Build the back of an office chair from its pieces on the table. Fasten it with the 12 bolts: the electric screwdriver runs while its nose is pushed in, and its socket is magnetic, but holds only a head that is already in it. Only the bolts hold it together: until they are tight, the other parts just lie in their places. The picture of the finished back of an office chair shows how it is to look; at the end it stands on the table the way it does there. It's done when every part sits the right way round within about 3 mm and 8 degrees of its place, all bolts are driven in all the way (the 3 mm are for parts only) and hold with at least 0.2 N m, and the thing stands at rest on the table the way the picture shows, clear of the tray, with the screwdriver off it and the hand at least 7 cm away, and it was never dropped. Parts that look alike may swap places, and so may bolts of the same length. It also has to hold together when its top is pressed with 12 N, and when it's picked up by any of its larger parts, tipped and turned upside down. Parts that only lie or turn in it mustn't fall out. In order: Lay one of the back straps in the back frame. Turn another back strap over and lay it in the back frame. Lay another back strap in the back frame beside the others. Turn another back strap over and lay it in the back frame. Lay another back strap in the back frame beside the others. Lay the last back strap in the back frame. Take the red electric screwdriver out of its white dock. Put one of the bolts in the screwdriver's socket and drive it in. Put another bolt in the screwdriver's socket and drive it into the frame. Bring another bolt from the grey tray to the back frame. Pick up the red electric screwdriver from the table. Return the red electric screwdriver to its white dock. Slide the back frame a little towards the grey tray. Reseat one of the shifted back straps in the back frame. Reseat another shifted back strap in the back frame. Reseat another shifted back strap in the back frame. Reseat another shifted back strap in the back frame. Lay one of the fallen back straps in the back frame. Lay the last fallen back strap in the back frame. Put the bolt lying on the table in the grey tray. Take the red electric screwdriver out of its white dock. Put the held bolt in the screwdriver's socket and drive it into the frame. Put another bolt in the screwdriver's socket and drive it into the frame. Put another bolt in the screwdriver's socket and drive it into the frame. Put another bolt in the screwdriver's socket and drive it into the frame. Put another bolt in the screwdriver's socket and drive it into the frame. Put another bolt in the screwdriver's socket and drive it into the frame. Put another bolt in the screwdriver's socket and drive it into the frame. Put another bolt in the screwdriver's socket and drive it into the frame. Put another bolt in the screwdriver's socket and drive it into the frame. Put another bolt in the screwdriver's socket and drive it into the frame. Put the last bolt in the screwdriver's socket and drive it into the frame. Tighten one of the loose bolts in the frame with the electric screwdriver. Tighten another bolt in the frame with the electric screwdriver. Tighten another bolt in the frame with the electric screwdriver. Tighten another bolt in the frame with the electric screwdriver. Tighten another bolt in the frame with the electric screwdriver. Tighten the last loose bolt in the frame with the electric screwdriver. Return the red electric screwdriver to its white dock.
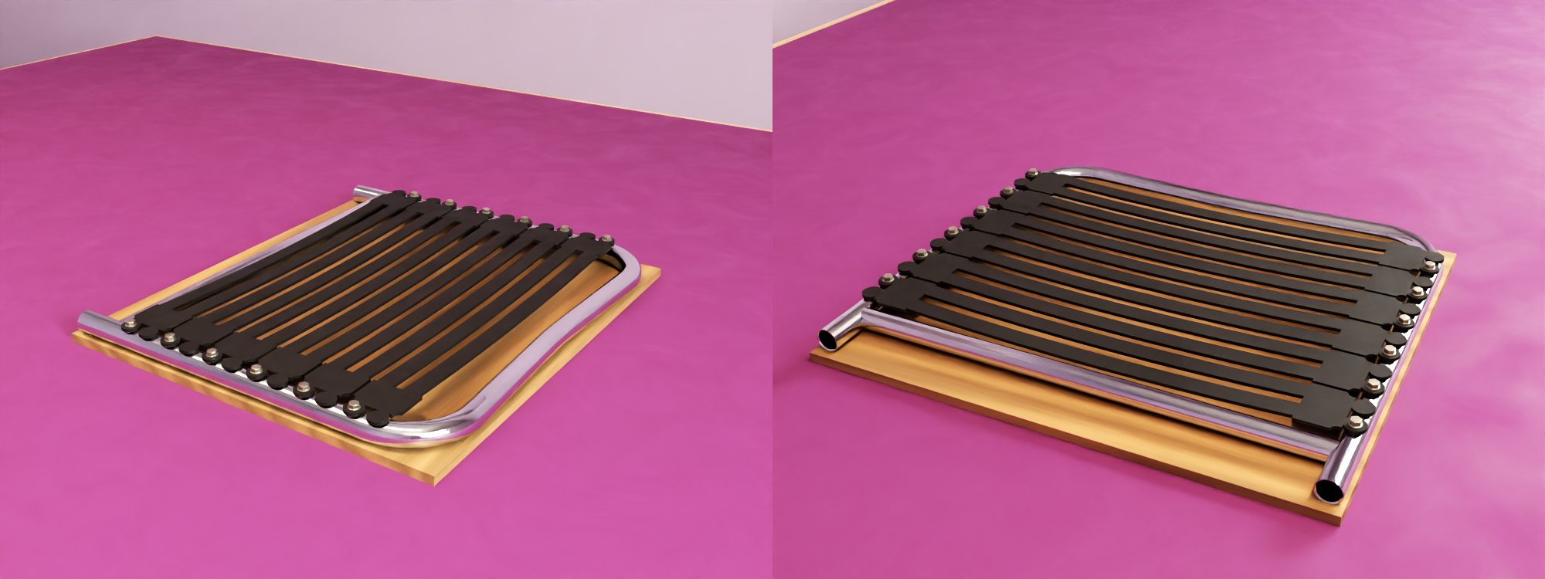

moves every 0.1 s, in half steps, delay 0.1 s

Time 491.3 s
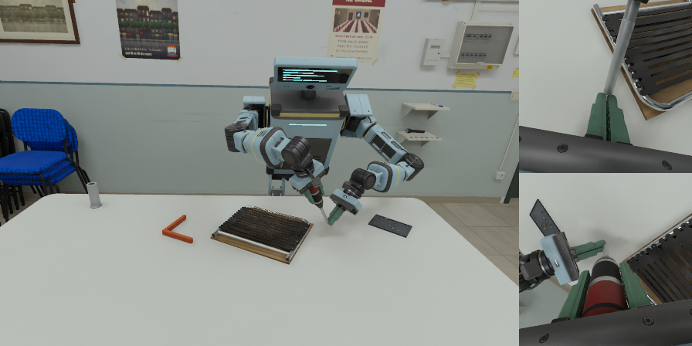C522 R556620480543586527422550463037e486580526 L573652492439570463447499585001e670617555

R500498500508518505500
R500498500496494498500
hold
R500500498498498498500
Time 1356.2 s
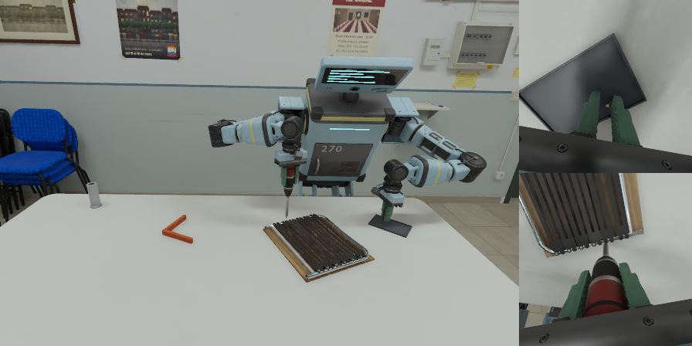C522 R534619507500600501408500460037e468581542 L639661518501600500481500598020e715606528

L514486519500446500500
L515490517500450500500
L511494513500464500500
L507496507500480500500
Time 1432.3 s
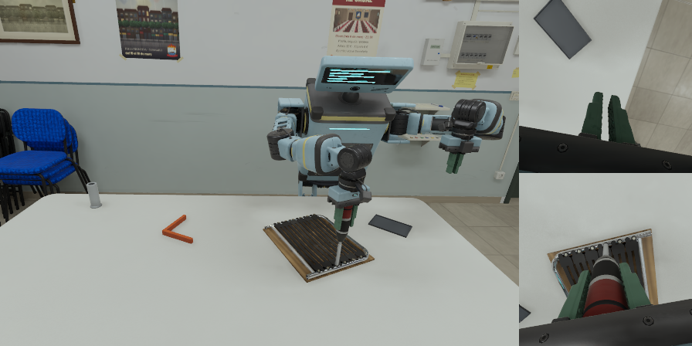C522 R569623441499600500409499459037e526579504 L677599495499600498600501502009e734568542

R500496500
R500498498
hold
R500498500
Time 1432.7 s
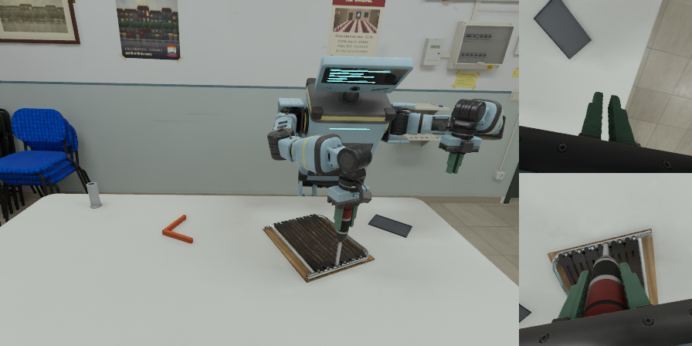C522 R569623440500600501409500459037e526579504 L677599495499600498600501502009e734568542

hold
hold
hold
hold
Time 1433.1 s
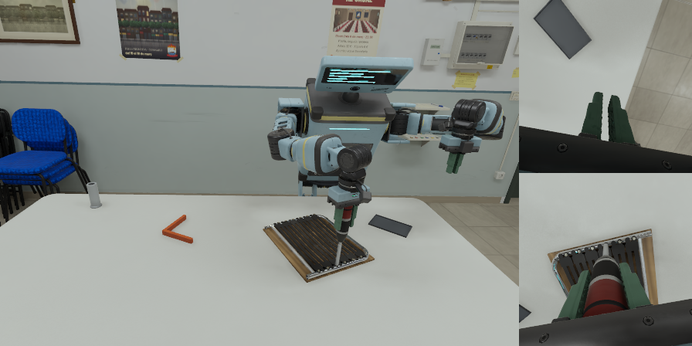C522 R569623440500600501409500459037e526579504 L677599495499600498600501502009e734568542

hold
R500500502
R500506502
R500508502
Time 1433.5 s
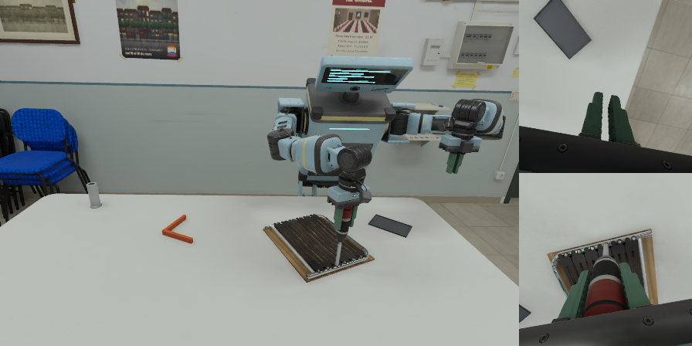C522 R569623440500600500409500459037e526579504 L677599495499600498600501502009e734568542

R500506502
R500506502
R500508500
hold
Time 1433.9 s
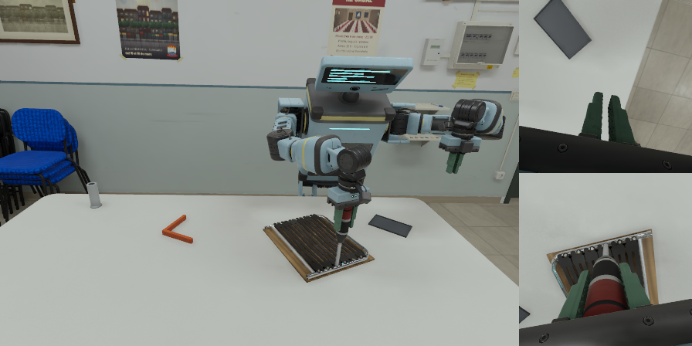C522 R569624441500600500409500459037e526579504 L677599495499600498600501502009e734568542

R500508500
hold
R500508500
hold
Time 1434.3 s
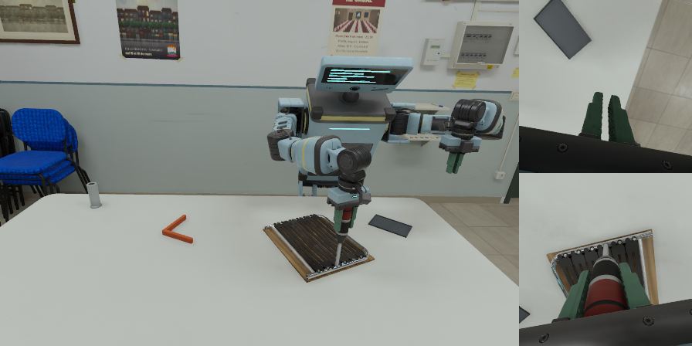C522 R569624440500600500409500459037e526579504 L677599495499600498600501502009e734568542

hold
hold
hold
hold
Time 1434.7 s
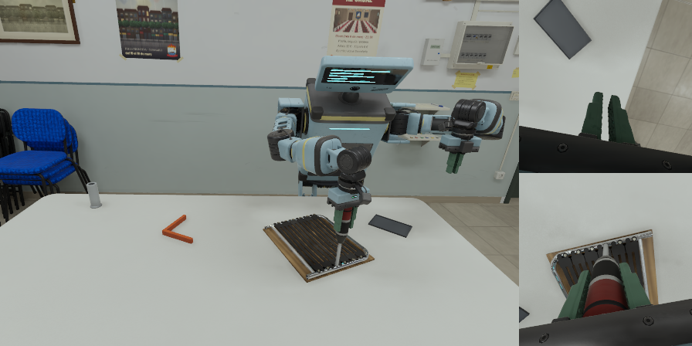C522 R569624441499600500409499458037e526579504 L677599495499600498600501502009e734568542

hold
hold
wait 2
R500502500
R498498500
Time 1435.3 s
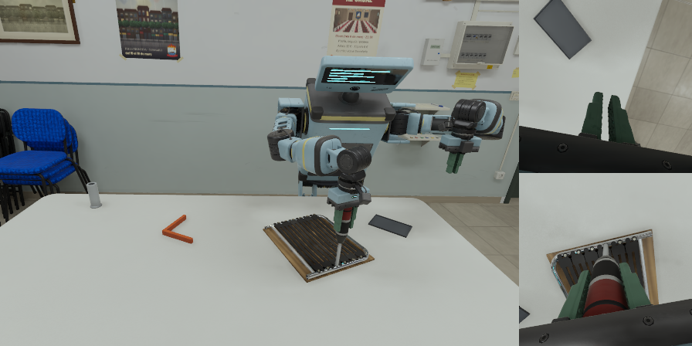C522 R569624440500600500409500459037e526579504 L677599495499600498600501502009e734568542

R500498500500498500500
R500500500500496500500
R500500502500494500500
R500498502
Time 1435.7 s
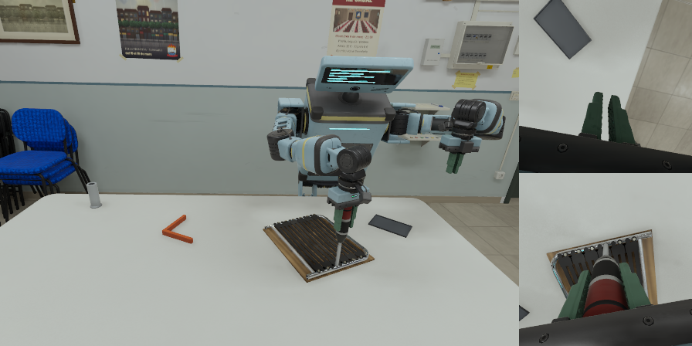C522 R569624440500600500409500458037e526579504 L677599495499600498600501502009e734568542

R500492500502498500500
R502488500502498500500
R502486500
hold
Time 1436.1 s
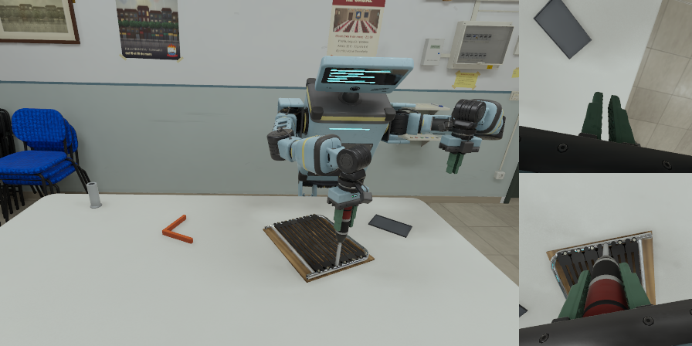C522 R569623440500600501411500455037e526579504 L677599495499600499600501502009e734568542

hold
hold
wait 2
R500494500
R500492500
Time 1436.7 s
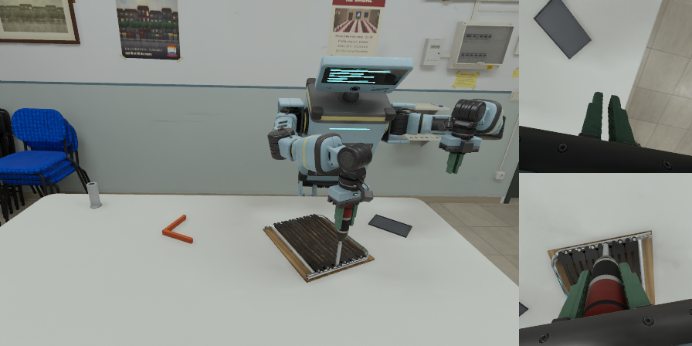C522 R569622440500600501411500455037e527578504 L677599495499600498600501502009e734568542

R500490500
R502490502
R509490507500502500500
R517494513500504500500
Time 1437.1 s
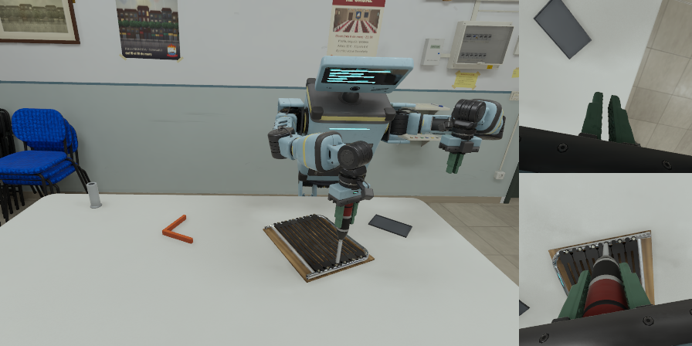C522 R570621441500600501410500455037e527577504 L677599495499600498600501502009e734568542

R521496516500504500500
R526496520500504500500
R521496516500504500500
R515498513500504498500
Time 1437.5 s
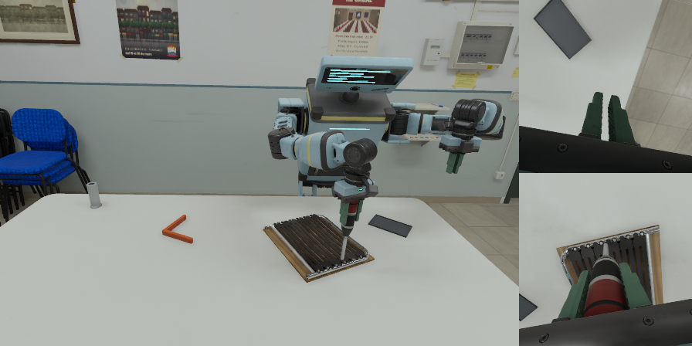C522 R575620444500600500409500458037e527578504 L677599495499600498600501502009e734568542

R509498507
R502498502
hold
R500498500
hold
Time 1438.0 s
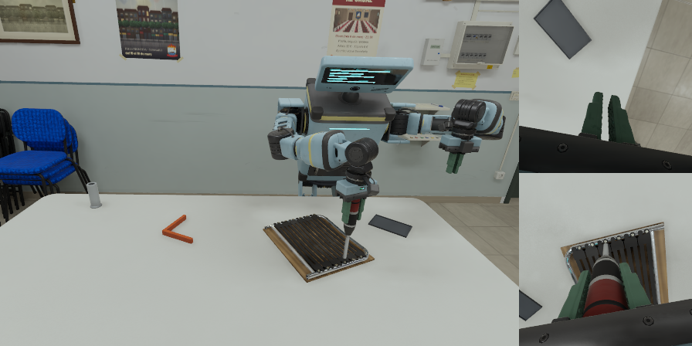C522 R576620445501600500409501460037e527578504 L677599495499600498600501502009e734568542

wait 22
R502502498
R501506492
R503510492
R504510494
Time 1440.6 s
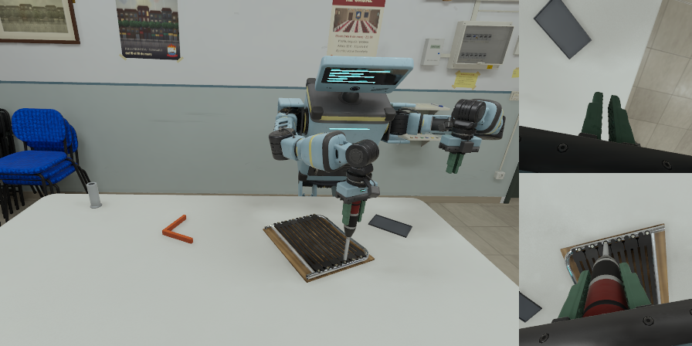C522 R576621444501600501408501460037e527578504 L677599495499600498600501502009e734568542

R502508496
hold
R500502500
hold
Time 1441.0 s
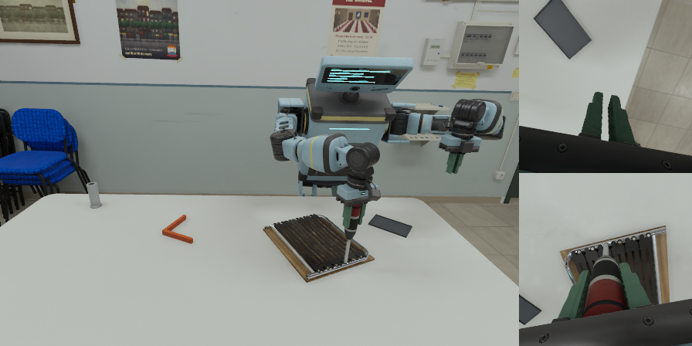C522 R577623444501600501409501460037e529579503 L677599495499600498600501502009e734568542

hold
hold
hold
hold
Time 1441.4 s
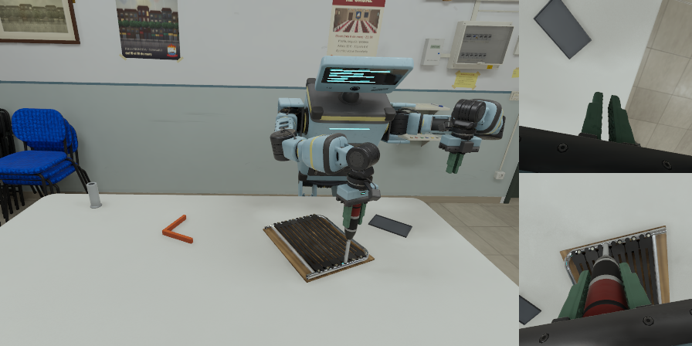C522 R577623444501600501409501460037e529579503 L677599495499600498600501502009e734568542

hold
R500506500
R500510500
R500510500
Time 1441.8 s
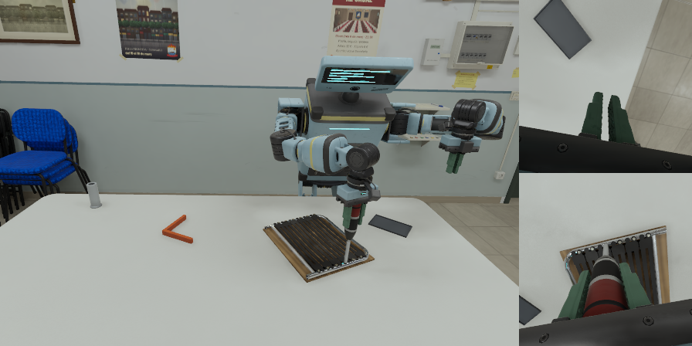C522 R577623444501600500409501460037e529579503 L677599495499600498600501502009e734568542

hold
R500508500
R500508498500500500500
R500508498
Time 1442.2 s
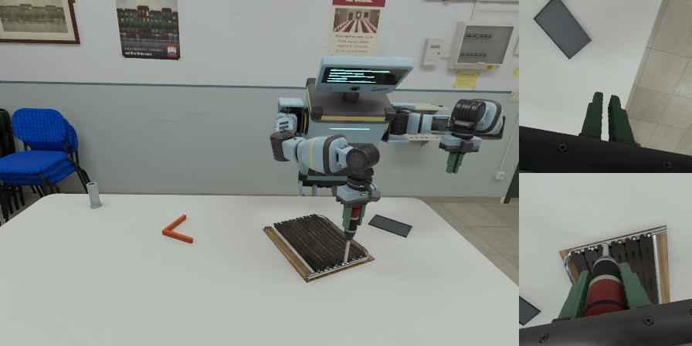C522 R576624444500600501409501460037e529580503 L677599495499600498600501502009e734568542

R500506498
R500506498
hold
R500506500
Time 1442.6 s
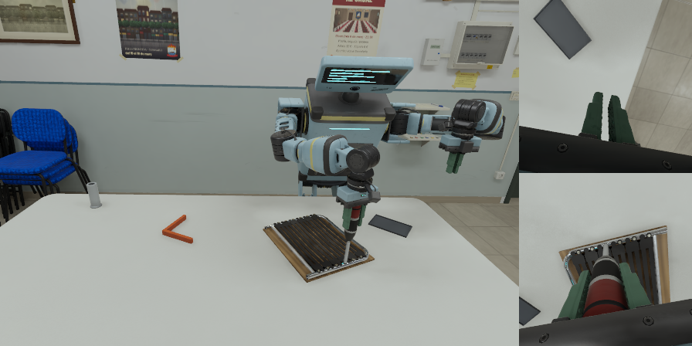C522 R577624444500600501409501460037e529580503 L677599495499600498600501502009e734568542

hold
hold
hold
hold
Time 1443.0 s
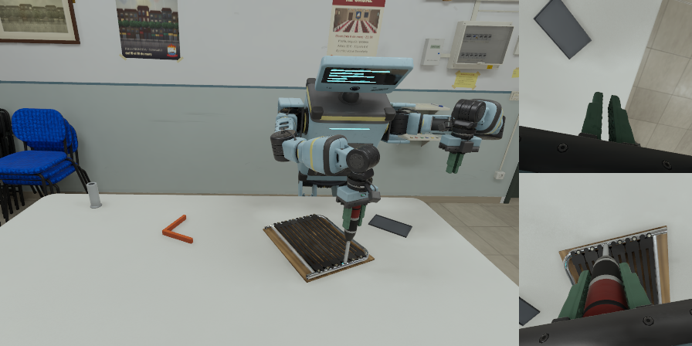C522 R577624444500600501409501459037e529580503 L677599495499600498600501502009e734568542

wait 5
R500504500
R500500500
R500498500500498500500
R500498500500494500500
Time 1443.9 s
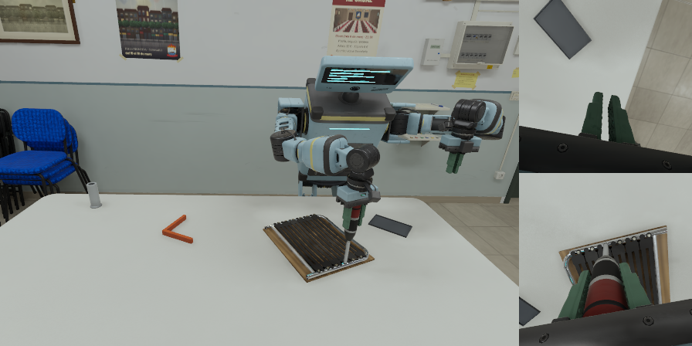C522 R577624444500600501409500459037e529580503 L677599495499600498600501502009e734568542

R500498500500494500500
R498498500500496500500
R498494500
R500488500500498500500
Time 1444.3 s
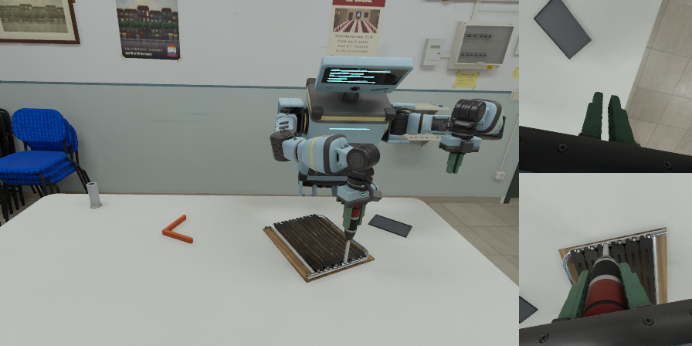C522 R577624444500600501410501456037e528579503 L677599495499600498600501502009e734568542

hold
R500490502
R500496502
hold
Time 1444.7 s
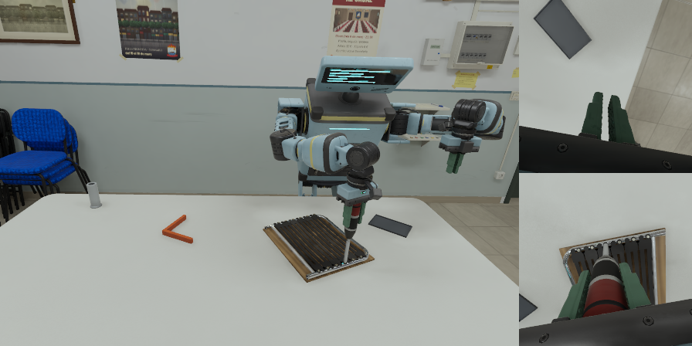C522 R577622444500600501411501455037e528579503 L677599495499600498600501502009e734568542

hold
hold
R502494500
R502490498
R500490498
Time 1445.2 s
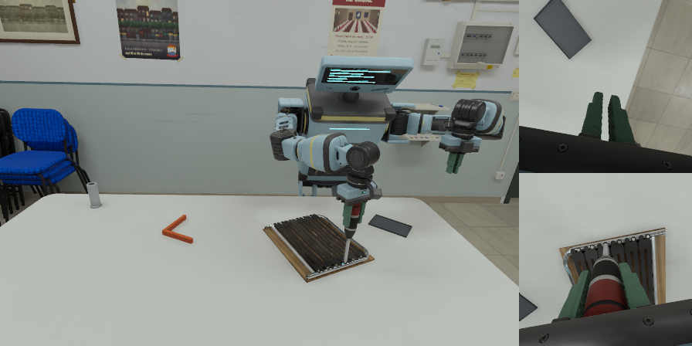C522 R577622444500600501410501455037e529579503 L677599495499600498600501502009e734568542

R502492502
R509494507500502500500
R517494511
R525496516500504502500
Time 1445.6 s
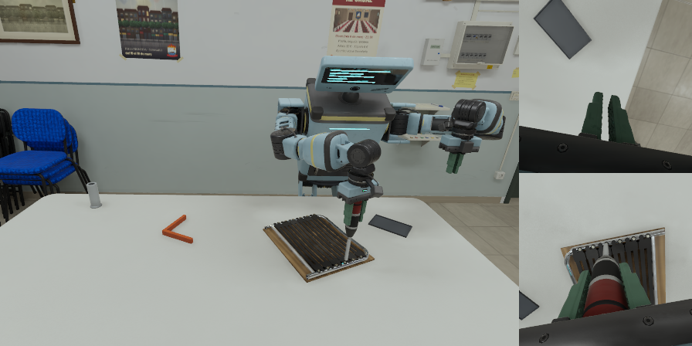C522 R577621444500600501410501456037e529578503 L677599495499600498600501502009e734568542

R530496518500504502500
R526498518500504500500
R519498515
R509498507502502500500
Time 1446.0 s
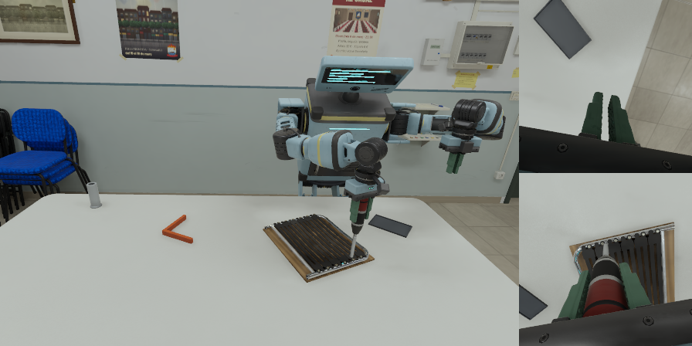C522 R583620448500600500409500458037e531578503 L677599495499600498600501502009e734568542

hold
hold
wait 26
R502498500
R502502494
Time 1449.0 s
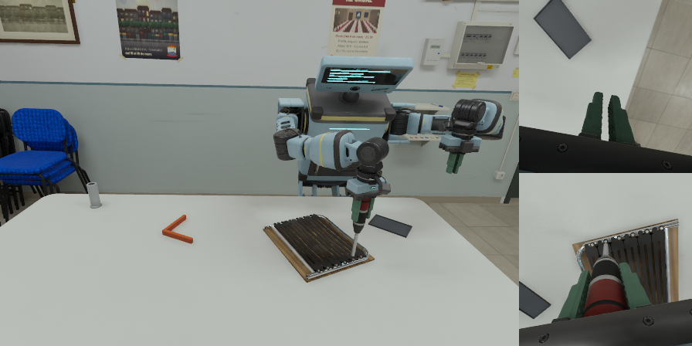C522 R584620449500600501409500459037e532578503 L677599495499600498600501502009e734568542

R503508492
R502508494
R502506496
R500506498
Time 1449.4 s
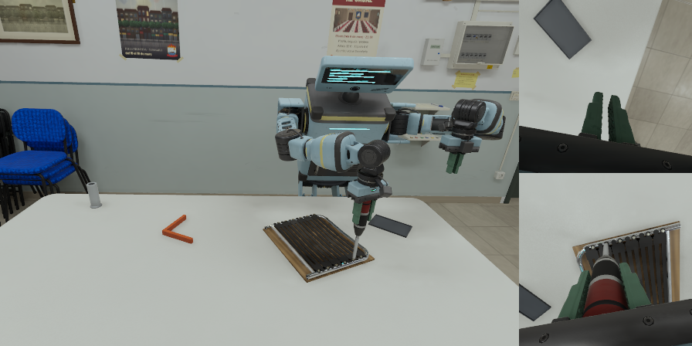C522 R585622447500600501409500459037e533579503 L677599495499600498600501502009e734568542

R500506500
hold
hold
hold
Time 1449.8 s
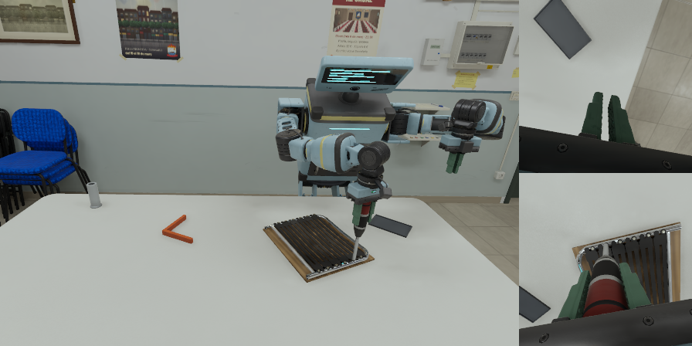C522 R585623447500600501409500459037e533579503 L677599495499600498600501502009e734568542

hold
hold
hold
R500504500
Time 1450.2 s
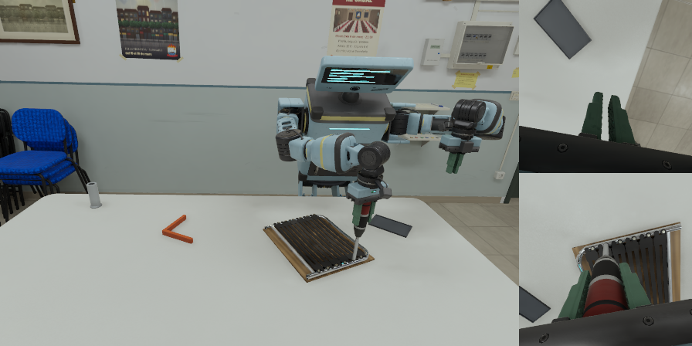C522 R585623447500600501409500459037e533579503 L677599495499600498600501502009e734568542

R502508500
R502508500
R502508500
hold
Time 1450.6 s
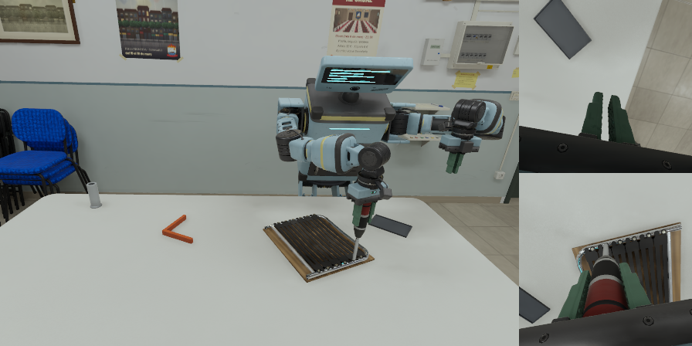C522 R585623447499600501409500459037e534579503 L677599495499600498600501502009e734568542

hold
R500508500
hold
hold
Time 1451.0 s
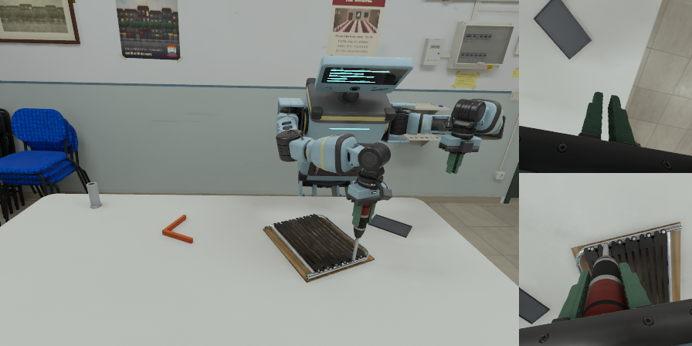C522 R585624447499600501409500459037e534580503 L677599495499600498600501502009e734568542

hold
hold
R500506498
hold
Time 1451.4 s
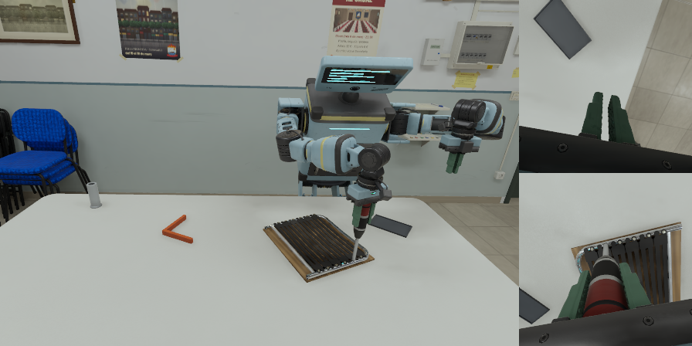C522 R585624447499600501409500459037e534580503 L677599495499600498600501502009e734568542

R500506498
hold
hold
hold
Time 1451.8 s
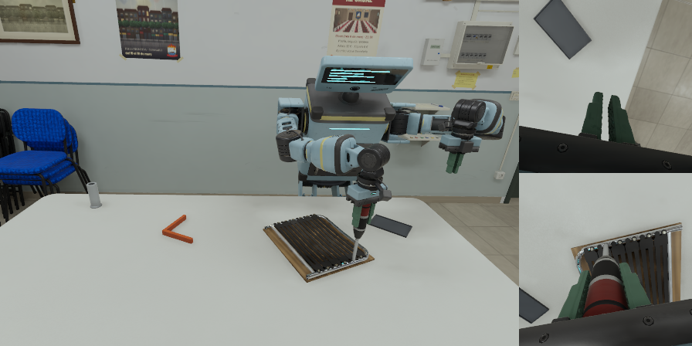C522 R585624447499600502409500458037e534580503 L677599495499600498600501502009e734568542

hold
hold
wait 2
R500506500498500500500
hold
